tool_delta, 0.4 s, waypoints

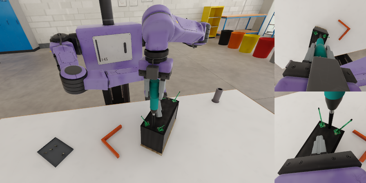R 84 407 410, 12 69 -71, -99 0 -16, 0. L 51 251 355, 1 100 -1, -93 1 37, 37. Base. Camera 1334, -2 56 83, 100 4 0

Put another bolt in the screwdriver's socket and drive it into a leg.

R498501503500499500500 L504498477499500500464 B500500500
